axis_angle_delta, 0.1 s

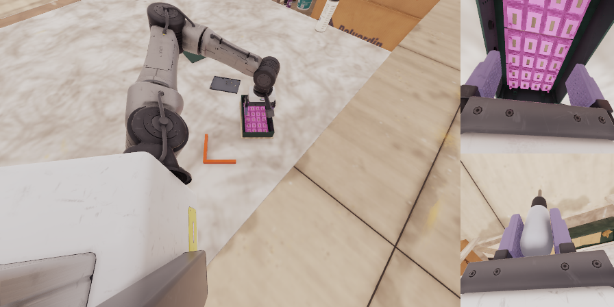R 502 -302 1104, 10 -19 -98, -88 -47 1, 34. L 339 486 831, -1 -1 -100, -99 12 0, 90. Base. Camera 167 60 1345, 5 42 -91, 99 -12 0

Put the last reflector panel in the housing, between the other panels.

right position: 0.0 0.0 0.1; gripper: 1.3
left position: 0.0 0.0 2.4; rotation: -0.47 0.55 0.69 0.1
base: 0.0 0.0 0.0
